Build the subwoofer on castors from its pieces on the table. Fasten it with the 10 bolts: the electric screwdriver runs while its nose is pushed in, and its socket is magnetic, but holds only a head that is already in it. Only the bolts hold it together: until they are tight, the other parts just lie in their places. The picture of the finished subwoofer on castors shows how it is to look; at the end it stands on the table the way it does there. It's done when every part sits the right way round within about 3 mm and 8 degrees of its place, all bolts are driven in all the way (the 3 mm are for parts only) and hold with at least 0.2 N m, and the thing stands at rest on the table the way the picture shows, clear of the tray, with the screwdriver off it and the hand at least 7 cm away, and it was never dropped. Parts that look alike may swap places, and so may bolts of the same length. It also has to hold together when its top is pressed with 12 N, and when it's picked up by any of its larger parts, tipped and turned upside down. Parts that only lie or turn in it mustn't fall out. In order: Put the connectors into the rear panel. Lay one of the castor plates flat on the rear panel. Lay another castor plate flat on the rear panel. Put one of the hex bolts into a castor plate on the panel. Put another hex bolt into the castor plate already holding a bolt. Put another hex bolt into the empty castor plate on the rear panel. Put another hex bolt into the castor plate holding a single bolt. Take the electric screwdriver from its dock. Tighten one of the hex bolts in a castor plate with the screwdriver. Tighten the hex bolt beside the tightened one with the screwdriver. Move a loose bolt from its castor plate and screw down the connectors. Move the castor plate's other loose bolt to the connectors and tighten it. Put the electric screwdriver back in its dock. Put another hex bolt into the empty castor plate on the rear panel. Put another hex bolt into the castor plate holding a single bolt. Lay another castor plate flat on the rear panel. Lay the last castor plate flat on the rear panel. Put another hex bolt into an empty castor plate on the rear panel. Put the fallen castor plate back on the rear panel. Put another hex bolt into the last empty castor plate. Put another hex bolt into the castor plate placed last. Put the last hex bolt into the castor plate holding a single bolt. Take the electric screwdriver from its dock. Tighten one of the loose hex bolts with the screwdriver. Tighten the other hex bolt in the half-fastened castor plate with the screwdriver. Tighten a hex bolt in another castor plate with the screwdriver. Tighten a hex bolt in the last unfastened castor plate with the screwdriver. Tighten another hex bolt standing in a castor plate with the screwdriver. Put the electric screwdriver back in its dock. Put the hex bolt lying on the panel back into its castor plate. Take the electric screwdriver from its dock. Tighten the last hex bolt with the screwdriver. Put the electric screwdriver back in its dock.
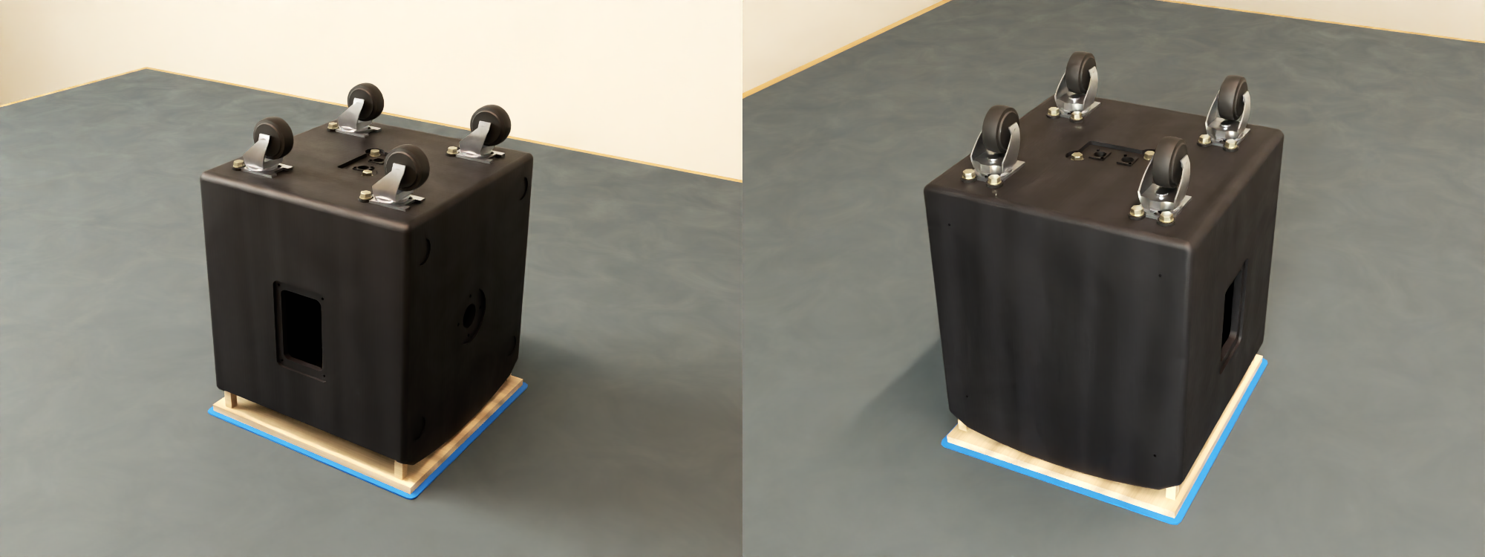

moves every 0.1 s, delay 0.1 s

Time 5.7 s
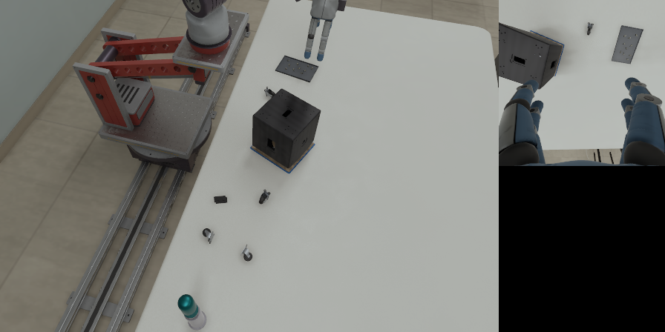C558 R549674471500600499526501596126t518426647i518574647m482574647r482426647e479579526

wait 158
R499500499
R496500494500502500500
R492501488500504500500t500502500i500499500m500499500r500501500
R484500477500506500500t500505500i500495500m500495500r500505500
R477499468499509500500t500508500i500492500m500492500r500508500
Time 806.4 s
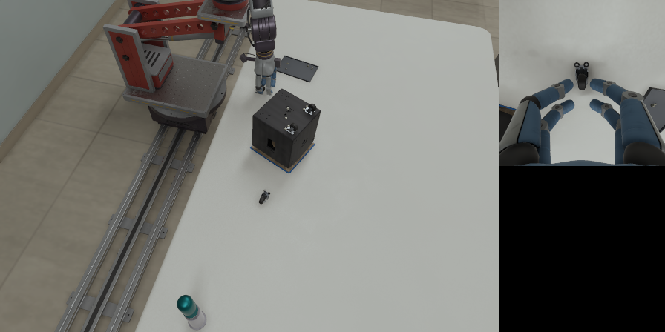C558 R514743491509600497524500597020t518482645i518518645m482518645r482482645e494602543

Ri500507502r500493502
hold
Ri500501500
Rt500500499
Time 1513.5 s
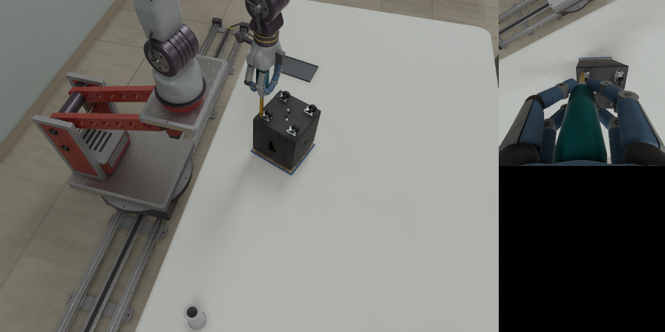C558 R508677425499600498558503581013t519486646i518515646m482505643r482495642e435576472

hold
hold
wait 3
R499499500
R499500501
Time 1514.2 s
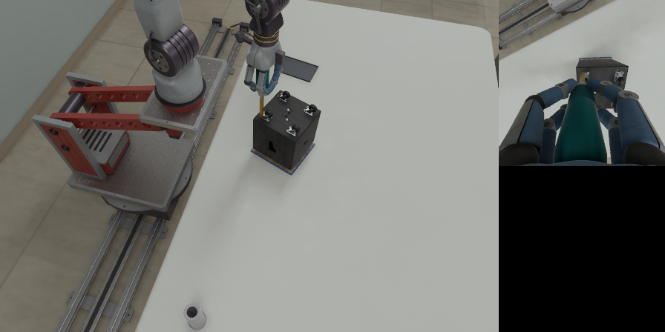C558 R508677425499600498558503581013t519486646i518515646m482505643r482495642e435576472

R499500502
R499500501
R498500499
R499499498
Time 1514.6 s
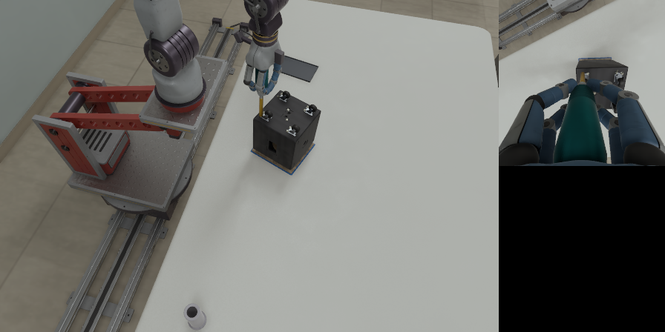C558 R507677425499600498558502581013t519486646i518515646m482505643r482495642e434576472

R501499498
hold
R502500499
R502500500
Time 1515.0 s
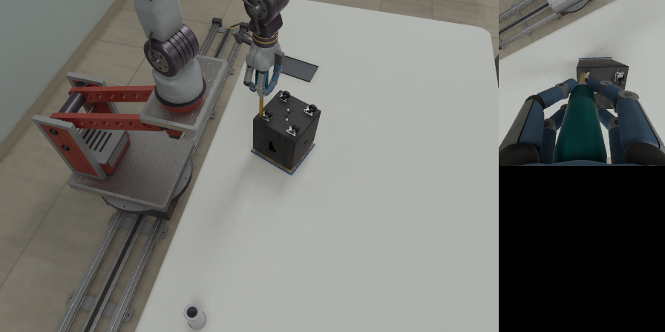C558 R507677424499600498558502581013t519486646i518515646m482505643r482495642e435576472

R502499501
R501499502
R500499502
R499499502
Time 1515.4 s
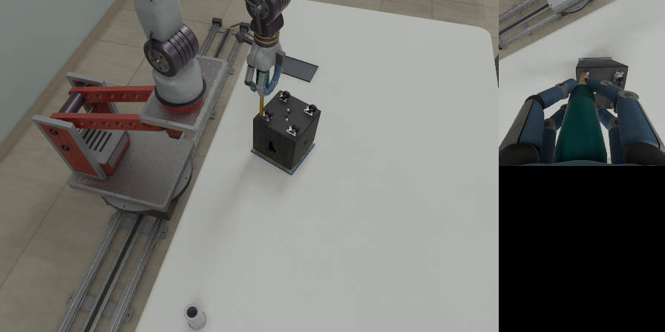C558 R508677425499600498558503581013t519486646i518515646m482505643r482495642e435576472

R498500501
R498500499
hold
R500499499
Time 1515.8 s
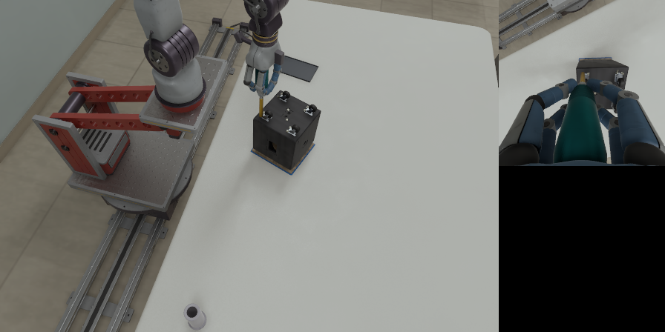C558 R507677425499600497558502581013t519486646i518515646m482505643r482495642e435576472

R501499499
R502499499
R502499499
R502499500
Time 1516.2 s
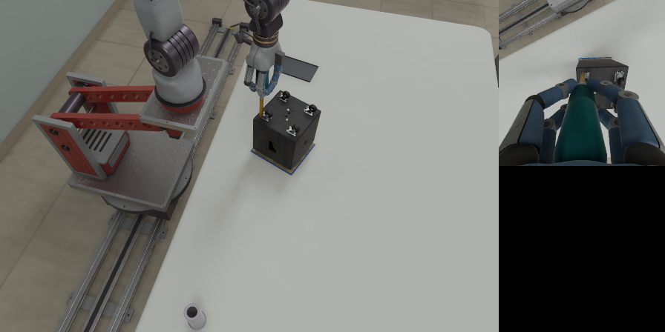C558 R508677424499600498558502581013t519486646i518515646m482505643r482495642e435576472

R502500501
R501500501
R499500500
hold
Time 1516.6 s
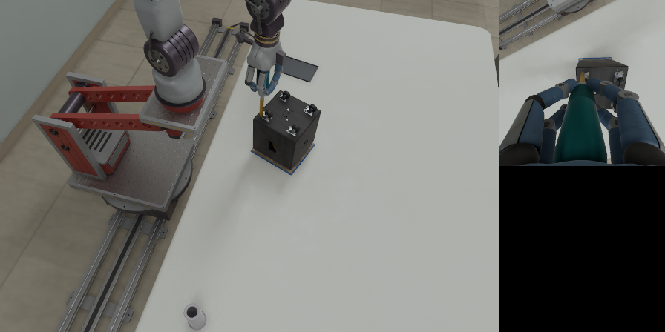C558 R508677425499600498558503581013t519486646i518515646m482505643r482495642e436576471

hold
hold
hold
hold
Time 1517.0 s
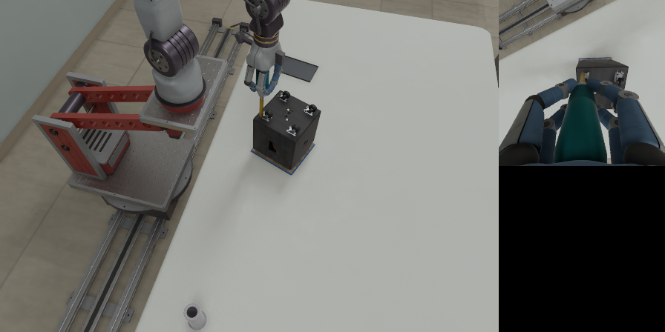C558 R508677425499600498558502581013t519486646i518515646m482505643r482495642e435576472

hold
hold
hold
hold
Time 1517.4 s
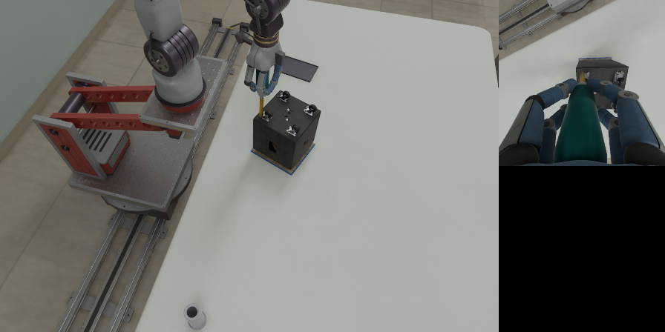C558 R508677425499600498558502581013t519486646i518515646m482505643r482495642e435576472

hold
hold
R500500501
R500501501
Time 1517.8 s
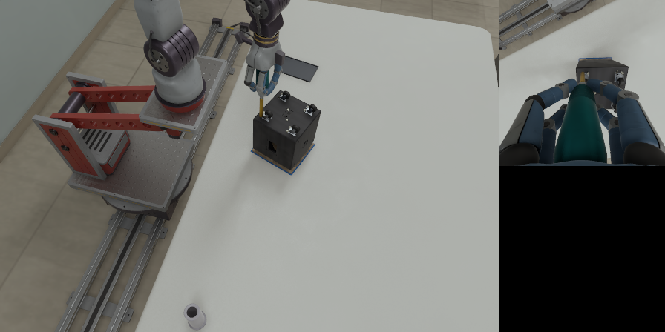C558 R508677425499600498558502581013t519486646i518515646m482505643r482495642e435576472

hold
R500502500
hold
R500502500
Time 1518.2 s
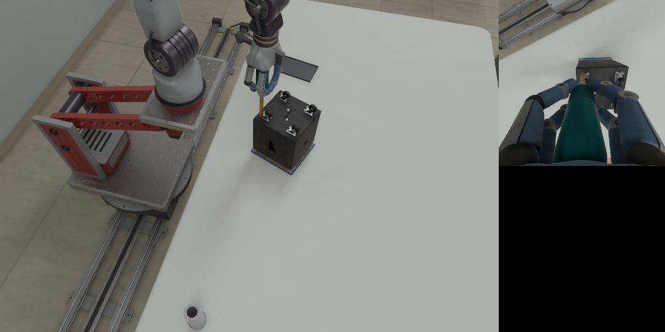C558 R508677425499600498558503581013t519486646i518515646m482505643r482495642e435576472

R500502500i501469483
Ri501469483
Ri501469483
Ri501469483
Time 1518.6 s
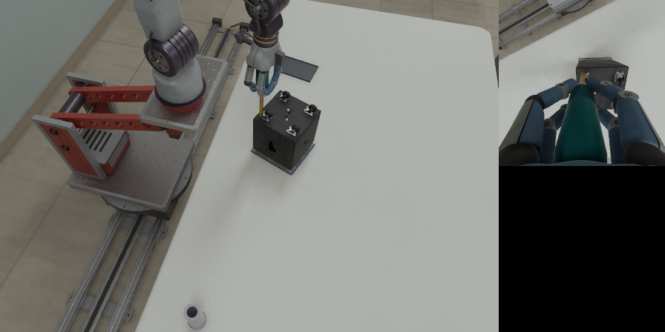C558 R508677425499600498558503581013t519486646i518515646m482505643r482495642e435576472

Ri501469483
Ri501470483
Ri501470483
R500503500i501469483
Ri501469483
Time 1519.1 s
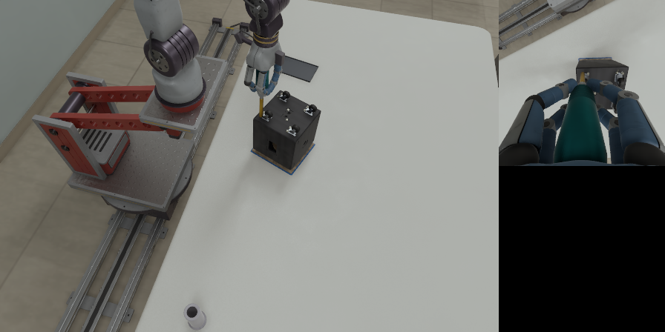C558 R508677425499600498558503581013t519486646i518515646m482505643r482495642e435576472

Ri501469483
Ri501470483
Ri501470483
R500503500i501470483
